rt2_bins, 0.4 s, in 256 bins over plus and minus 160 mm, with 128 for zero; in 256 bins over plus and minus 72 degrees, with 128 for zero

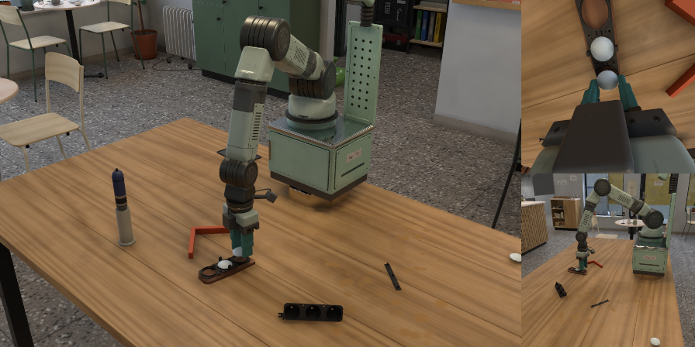R 436 94 48, -1 0 -100, -17 -99 0, 36. Camera 1294 986 883, -65 -62 -45, -69 73 -1

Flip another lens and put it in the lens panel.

0 129 128 123 131 148 128 162
